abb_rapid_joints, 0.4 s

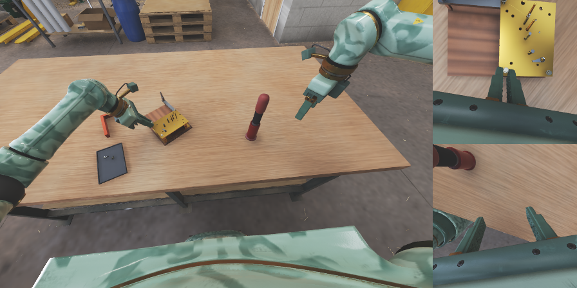R joints 119 62 -108 108 -115 103 -25, 487 -322 183, 1 0 -100, 61 -79 0, 70. L joints 58 43 -45 89 99 -90 -6, 586 233 59, 23 -39 -89, -89 -46 -2, 8. Torso joints 249. Base. Camera 174 -6 510, 54 -5 -84, -9 -100 0
T_ROB_R: MoveAbsJ [118.9,61.6,-107.5,107.6,-115.2,102.9,-24.9], vmax, fine, tool0;
T_ROB_R: g_MoveTo 70.0;
T_ROB_L: MoveAbsJ [57.6,43.3,-45.4,89.2,98.6,-90.0,-5.7], vmax, fine, tool0;
T_ROB_L: g_MoveTo 8.2;
Set_torso [249.3];
Set_base [0.0,0.0,0.0];

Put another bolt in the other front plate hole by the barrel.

T_ROB_L: MoveAbsJ [57.2,43.2,-45.4,89.1,98.2,-89.6,-5.9], vmax, fine, tool0;
T_ROB_L: g_MoveTo 0.2;
